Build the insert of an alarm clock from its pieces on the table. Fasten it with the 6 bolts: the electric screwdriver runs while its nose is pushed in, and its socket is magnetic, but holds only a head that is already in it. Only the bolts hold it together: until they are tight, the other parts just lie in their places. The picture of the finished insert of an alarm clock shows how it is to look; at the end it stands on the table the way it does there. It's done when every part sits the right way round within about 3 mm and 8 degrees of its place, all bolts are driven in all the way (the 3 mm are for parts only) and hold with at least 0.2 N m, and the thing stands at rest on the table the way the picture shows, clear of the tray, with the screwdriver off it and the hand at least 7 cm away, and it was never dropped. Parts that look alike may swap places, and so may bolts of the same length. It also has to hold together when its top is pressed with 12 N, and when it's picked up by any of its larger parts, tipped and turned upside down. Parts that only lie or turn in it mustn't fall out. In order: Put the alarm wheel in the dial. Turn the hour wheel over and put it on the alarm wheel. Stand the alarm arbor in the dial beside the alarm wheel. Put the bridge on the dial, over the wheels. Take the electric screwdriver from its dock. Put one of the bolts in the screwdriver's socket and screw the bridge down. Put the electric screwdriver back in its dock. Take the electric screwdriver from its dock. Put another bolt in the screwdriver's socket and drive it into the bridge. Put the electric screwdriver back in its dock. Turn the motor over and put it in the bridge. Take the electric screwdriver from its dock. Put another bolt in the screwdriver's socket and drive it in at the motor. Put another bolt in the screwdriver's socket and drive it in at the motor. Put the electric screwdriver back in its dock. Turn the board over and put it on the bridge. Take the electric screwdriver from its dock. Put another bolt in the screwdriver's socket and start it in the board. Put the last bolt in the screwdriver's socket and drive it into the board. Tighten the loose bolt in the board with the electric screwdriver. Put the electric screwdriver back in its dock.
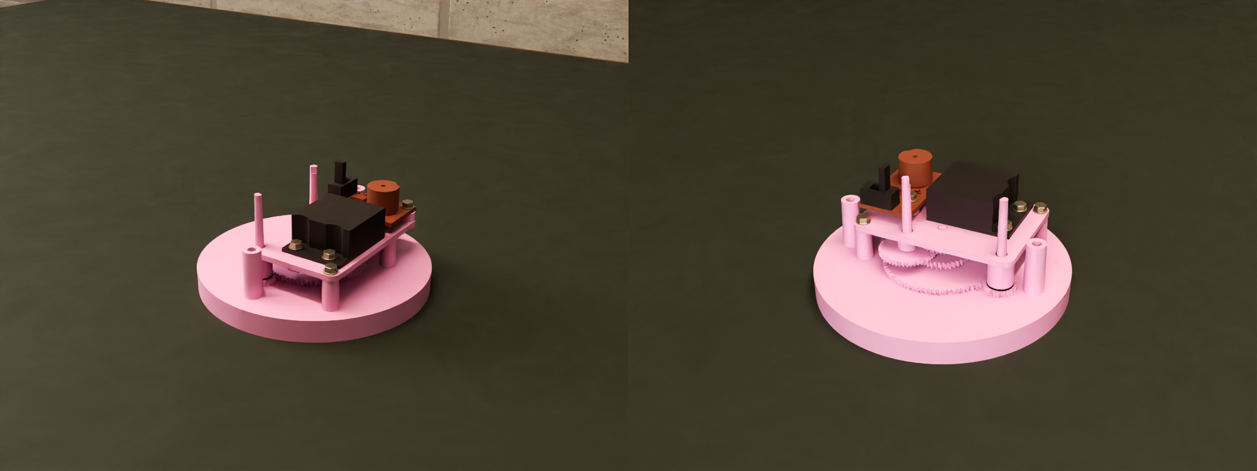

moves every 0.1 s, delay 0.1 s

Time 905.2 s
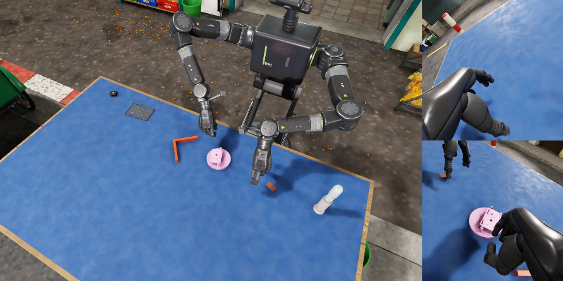C554 R509742434533594495486500401005t518532606i518562608m506543574r490540566l479539559e469647515 L550742378494600499517502599091t515506624i523400625m506401625r490460566l478461560e636680405

B506543499
B505533499
B504523499
B502511500
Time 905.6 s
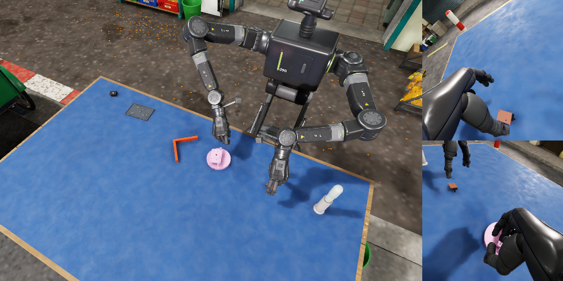C554 R522742425533594495486500401005t518532606i518562608m506543574r490540566l479539559e482647506 L562742369494600499517502599091t515506624i523400625m506401625r490460566l478461560e648680396

hold
hold
hold
hold
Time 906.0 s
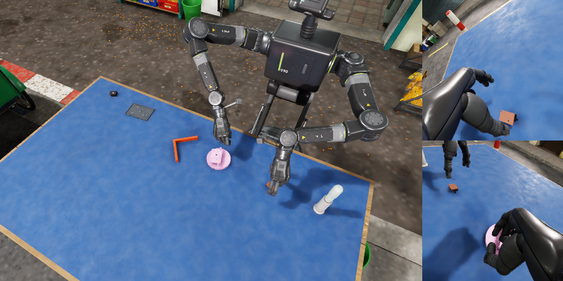C554 R521742425534594495486500401005t518532606i518562608m506543574r490540566l479539559e482647506 L562742369494600499517502599091t515506624i523400625m506401625r490460566l478461560e648680395

hold
hold
hold
hold
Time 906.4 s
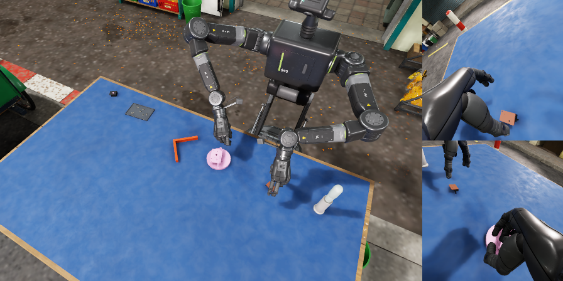C554 R522742425533594495486500401005t518532606i518562608m506543574r490540566l479539559e482647505 L562742368494600499517502599091t515506624i523400625m506401625r490460566l478461560e648680395

hold
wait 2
Li500501500
Lt501491501i498506502m499506500
Lt503468494i494526504m498527493
